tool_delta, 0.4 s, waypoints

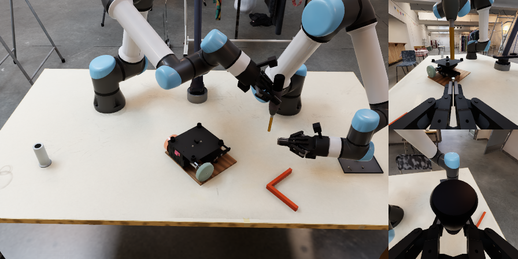R 266 623 898, 76 63 -16, -20 -1 -98, 33. L 331 818 886, -98 2 19, 19 2 98, 2. Camera 937, 0 65 76, 100 0 0

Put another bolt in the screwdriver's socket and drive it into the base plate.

R499500500500500500490 L509498539500506498498
